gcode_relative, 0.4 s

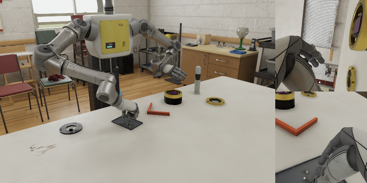R 561 -174 40, -33 21 -92, 54 84 0, 0, tips 18 39 122, 19 61 124, 7 47 81, -11 44 72. L 426 333 126, 65 55 -52, -76 46 -46, 63, tips 12 -12 134, 25 -90 135, 7 -91 135, -11 -93 131. Base. Camera 1480 -739 583, -78 52 -35, 56 83 -2

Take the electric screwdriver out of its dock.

T1 G91 G1 X-1.7 Y-20.0 Z-7.2 A-2.4 B-3.9 C1.1 S0.0
T2 G91 G1 X-16.0 Y57.3 Z5.6 A23.0 B-1.3 C-16.9 S60.7
T2 M100 (middle) 0.0 1.0 0.0
T2 M100 (ring) 0.0 1.1 0.0
